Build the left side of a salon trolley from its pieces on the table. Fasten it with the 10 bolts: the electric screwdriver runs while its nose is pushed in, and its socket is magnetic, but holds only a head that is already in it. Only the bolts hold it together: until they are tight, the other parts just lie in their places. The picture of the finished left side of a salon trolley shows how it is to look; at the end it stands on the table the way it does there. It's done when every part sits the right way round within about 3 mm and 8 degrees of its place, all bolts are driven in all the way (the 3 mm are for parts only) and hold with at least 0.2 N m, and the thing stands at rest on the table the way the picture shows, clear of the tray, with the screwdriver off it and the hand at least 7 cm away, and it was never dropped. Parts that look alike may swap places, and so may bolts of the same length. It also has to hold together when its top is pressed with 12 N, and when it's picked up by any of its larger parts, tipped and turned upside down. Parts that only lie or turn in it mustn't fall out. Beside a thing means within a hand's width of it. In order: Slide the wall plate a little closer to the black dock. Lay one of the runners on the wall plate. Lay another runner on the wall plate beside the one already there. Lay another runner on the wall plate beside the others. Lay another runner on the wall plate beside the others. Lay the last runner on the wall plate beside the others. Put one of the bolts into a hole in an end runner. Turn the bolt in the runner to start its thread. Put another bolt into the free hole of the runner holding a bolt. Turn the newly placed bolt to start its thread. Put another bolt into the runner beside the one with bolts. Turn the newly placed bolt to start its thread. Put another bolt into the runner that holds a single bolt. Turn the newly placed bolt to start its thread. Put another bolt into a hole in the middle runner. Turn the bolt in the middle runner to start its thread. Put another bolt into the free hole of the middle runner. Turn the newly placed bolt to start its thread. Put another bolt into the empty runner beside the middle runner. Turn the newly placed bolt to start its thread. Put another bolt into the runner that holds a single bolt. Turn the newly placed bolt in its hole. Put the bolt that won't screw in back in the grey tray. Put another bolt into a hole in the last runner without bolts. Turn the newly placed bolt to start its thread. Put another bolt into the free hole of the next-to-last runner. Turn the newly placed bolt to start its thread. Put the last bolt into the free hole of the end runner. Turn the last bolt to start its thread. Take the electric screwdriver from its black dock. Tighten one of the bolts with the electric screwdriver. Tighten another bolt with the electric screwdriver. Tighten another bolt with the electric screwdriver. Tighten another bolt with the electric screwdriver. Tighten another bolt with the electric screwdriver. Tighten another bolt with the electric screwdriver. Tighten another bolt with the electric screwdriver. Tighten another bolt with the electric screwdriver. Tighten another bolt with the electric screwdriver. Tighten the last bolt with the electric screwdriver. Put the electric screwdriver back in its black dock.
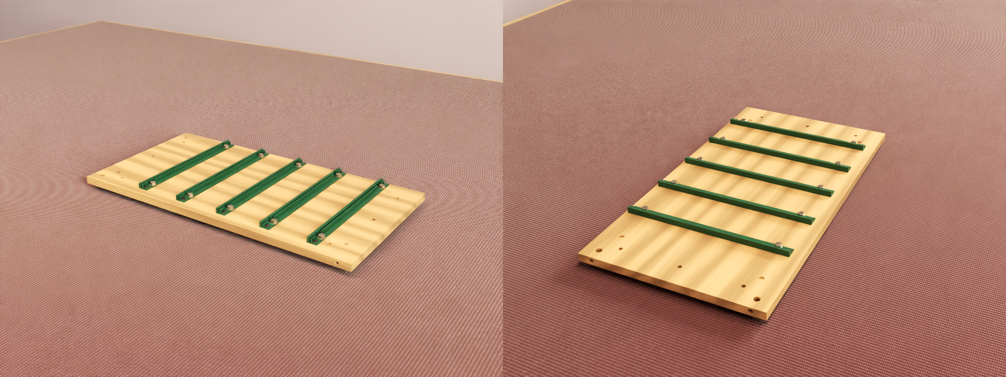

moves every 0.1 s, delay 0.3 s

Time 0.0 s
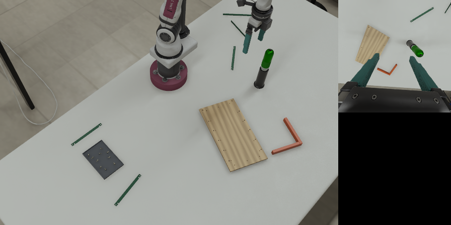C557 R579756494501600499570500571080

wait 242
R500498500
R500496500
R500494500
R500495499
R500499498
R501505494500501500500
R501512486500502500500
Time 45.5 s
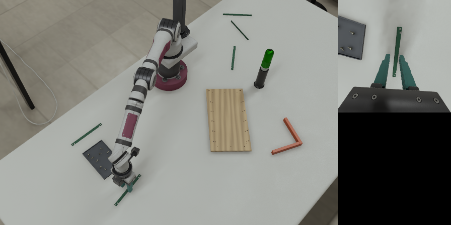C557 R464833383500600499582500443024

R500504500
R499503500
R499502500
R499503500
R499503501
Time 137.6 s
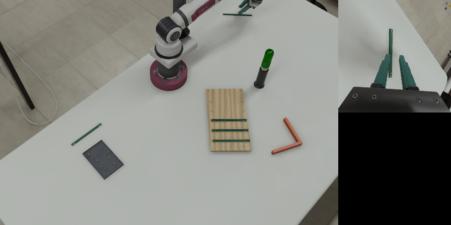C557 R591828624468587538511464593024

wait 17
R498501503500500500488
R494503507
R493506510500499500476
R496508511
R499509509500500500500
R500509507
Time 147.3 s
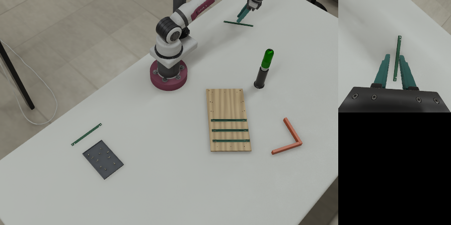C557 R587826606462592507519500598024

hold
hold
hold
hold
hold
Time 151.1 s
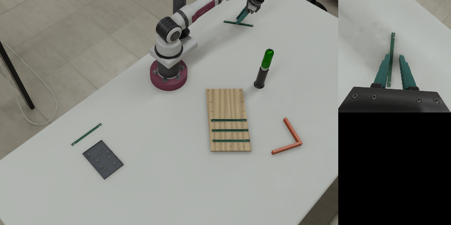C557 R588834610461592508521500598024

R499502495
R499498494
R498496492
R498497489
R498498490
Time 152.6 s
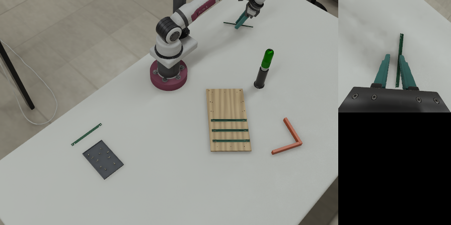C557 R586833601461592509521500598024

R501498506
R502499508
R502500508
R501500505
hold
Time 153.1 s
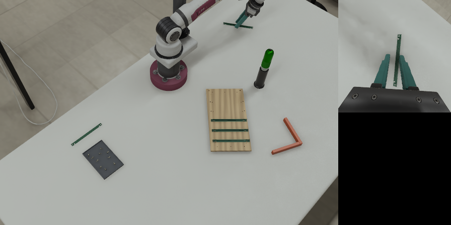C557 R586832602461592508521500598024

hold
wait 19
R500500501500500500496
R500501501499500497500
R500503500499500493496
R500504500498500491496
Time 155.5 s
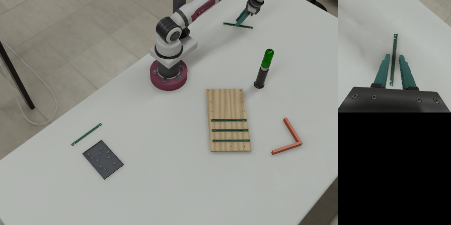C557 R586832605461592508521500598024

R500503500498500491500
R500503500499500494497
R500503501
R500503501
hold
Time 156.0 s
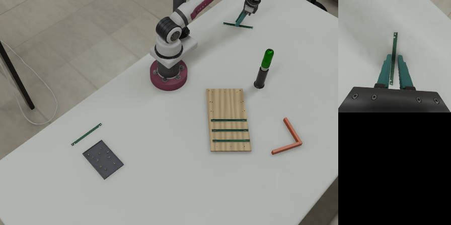C557 R586834605473596506521500598014

hold
R500500500500500500496
hold
R500500500500500500497
hold
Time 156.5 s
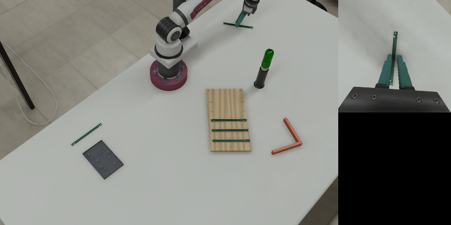C557 R586835605474596506521500598010

R500500500500500500497
hold
hold
R500500500500500500505
hold
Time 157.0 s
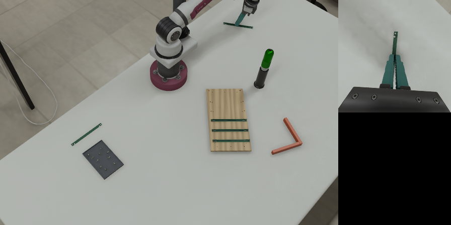C557 R586835605474596506521500598003

hold
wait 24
R500497500
R500492498
R500484493
R500479486
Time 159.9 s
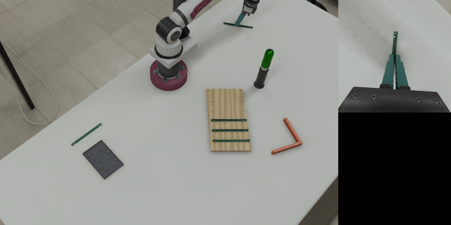C557 R586834605474596506521500598004

R500479474499499500500
R499484462499498500500
R498491454499497501500
R496497449499497501500
R494500446499497501500
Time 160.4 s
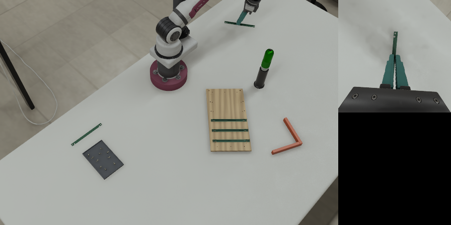C557 R586825595475597506520499598004

R492500446499497501500
R490500446499497501500
R489500447498497500500
R487500447498497500500
R485500447498497501500
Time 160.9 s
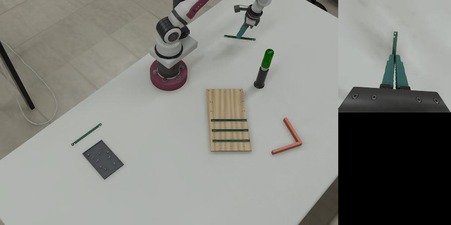C557 R583825568474596506515498599004

R484500448499497501500
R483500448499497501500
R482500449498497501500
R482500449498497501500
R482500449499497501500
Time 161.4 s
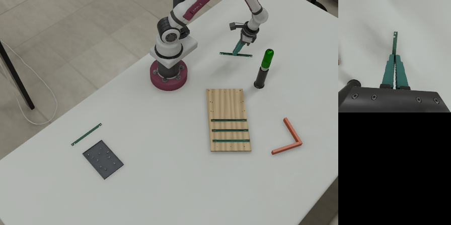C557 R575825541474596505510498599004

R482500449499497501500
R484500448498497501500
R487500448498497501500
R490501447498497501500
R494501446498497500500
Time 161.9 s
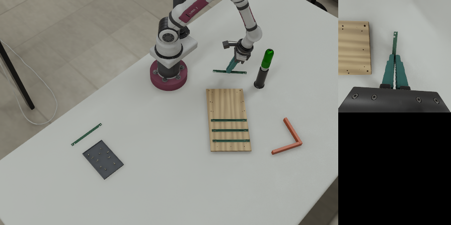C557 R566825514473596504506498600004

R497500446498497500500
R498501446498497500500
R499504449498497501500
R499507456
R499510467498498500500
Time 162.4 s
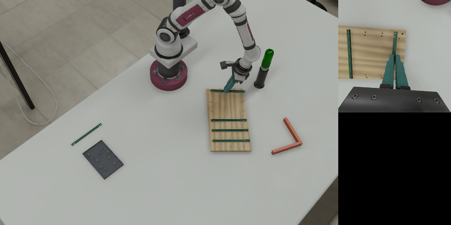C557 R563825487473596502501498600004

R500511478
R500509488499499500500
R500505495
R500502498
hold
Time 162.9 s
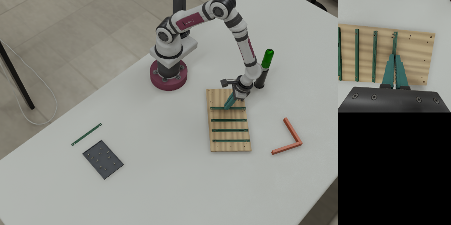C557 R562829472472596500499499600004

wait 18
R500501500
R501503500
R501503500
R500503500
R500503499
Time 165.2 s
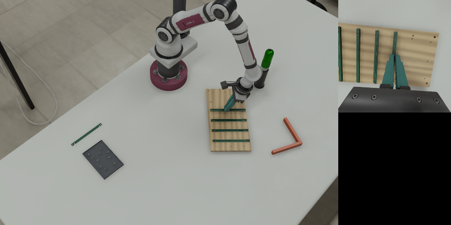C557 R562830472472596500499500600004

hold
R501502500
hold
hold
hold
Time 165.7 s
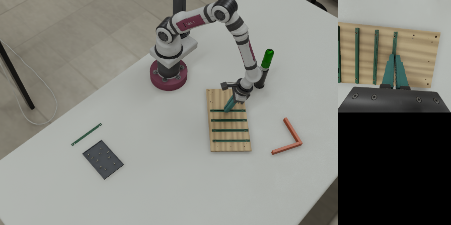C557 R562831471472596500499500600004

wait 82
R500501500500500499514
R500501500500500499510
hold
hold
hold
hold
R500499500
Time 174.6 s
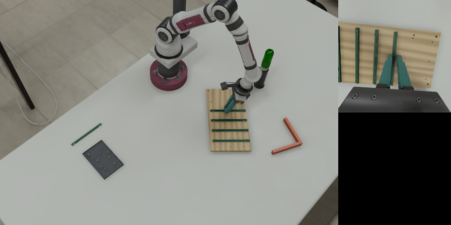C557 R562831471473596500499500600014

R500497500
R499493499
R495487497500503500500
R488484492500507499510
R478487485500512499500
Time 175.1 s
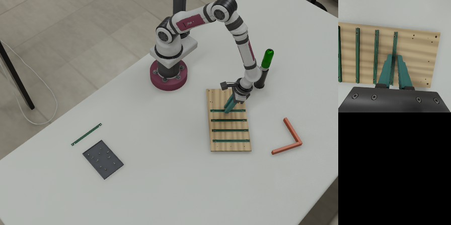C557 R562830471473596500499500600014

R469493480499517499500
R461497476499521498500
R455499475499523498500
R452499474499524498500
R452500475498524499500
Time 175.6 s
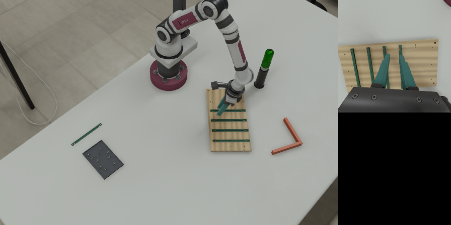C557 R549825463477597506523500597024

R450500475498524499500
R449500476498524499500
R449500479498524499500
R449500480497524500500
R449499481497524500500
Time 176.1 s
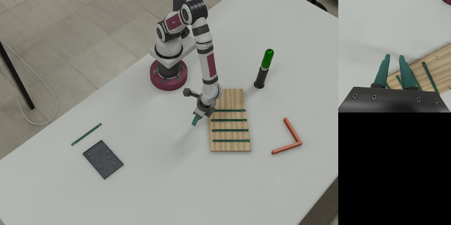C557 R524825451486598513562499578024

R449499482497525500500
R448500484497524501500
R447501486497524501500
R446501487497524501500
R445501489497525501500
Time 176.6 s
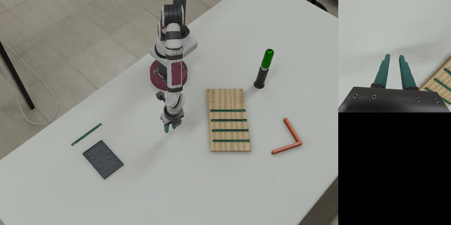C557 R497824442495599513590499544024

R445501492497525501500
R445501494497524501500
R445502496497524502500
R444503498497524502500
R445505500497524502500
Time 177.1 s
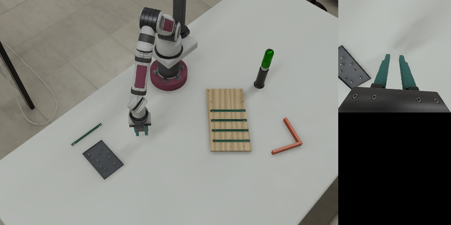C557 R470825437501600509600499502024

R445506502497525503500
R445506505497525503500
R445507507497524503500
R446507509498524503500
R451506510498522503500
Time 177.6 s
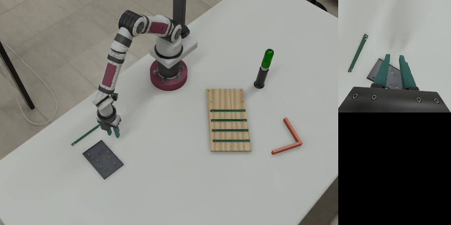C557 R442827438502600503591499459024

R459505510498519503500
R470505508499514502500
R481503505500508502500
R491501502500504502500
R497501500
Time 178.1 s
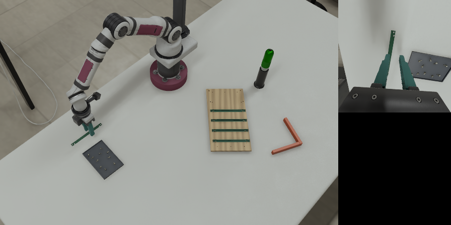C557 R420830443501600500572499431024

hold
R500500500500500500500
hold
hold
hold
hold
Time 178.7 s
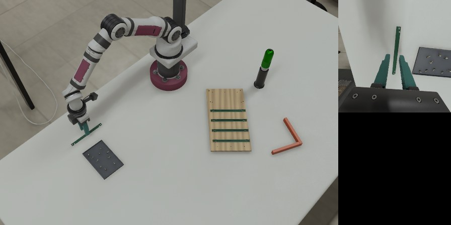C557 R417830444499600500568500427024

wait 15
R501501499
R503503497
R505504495
R506505494
R506505495
R504506497
R501506499
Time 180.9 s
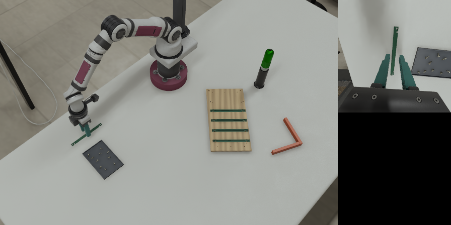C557 R419832442499600500568500427024

R500505500
R499503500
R499502500
R499502501
R499502501
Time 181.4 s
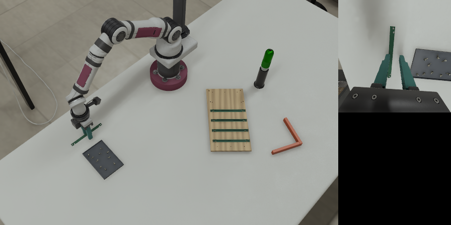C557 R420834441499600500568500427024

R499502502
R499503502
R498503502
R497503503
R497503504
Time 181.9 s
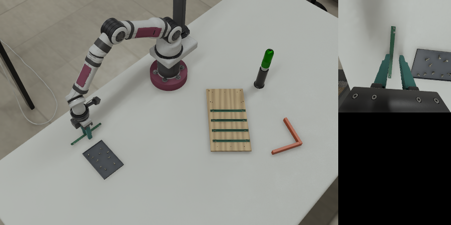C557 R419835442499600500568500427023

R497501504
R495498505
R493497507
R493498508
R494498506
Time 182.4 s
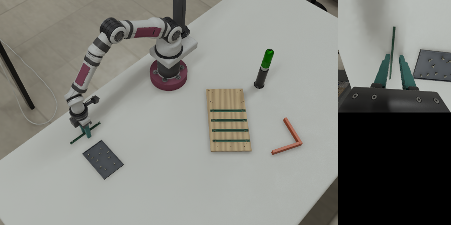C557 R417835444499600500568500427024

R496499504
R496500503
R497500503
R497500503
R497500503
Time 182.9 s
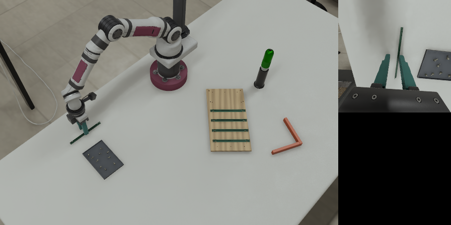C557 R414834447499600500568500427024

R497500503
hold
R500498500
R502498498
R503498496
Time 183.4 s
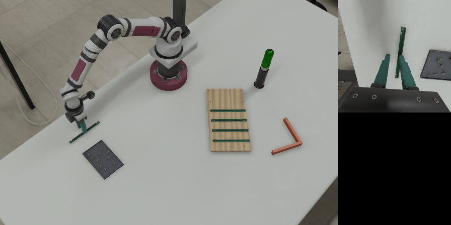C557 R413834448499600500568500427024

R505498495
R506499494
R506500494
hold
hold
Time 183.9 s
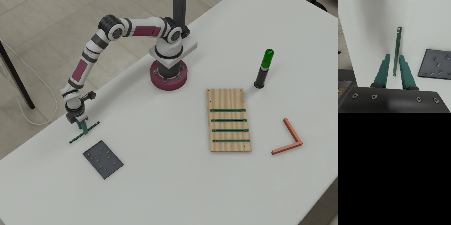C557 R415833446499600500568500427024

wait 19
R500500500500500500496
R500501500
R500504501500500500496
R499505501500500500496
R499505500
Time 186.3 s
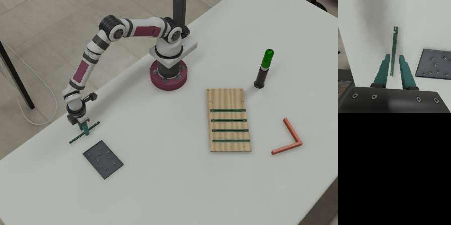C557 R416833445499600500568500427021

R500503500
R500502500
hold
hold
R500500500500500500496
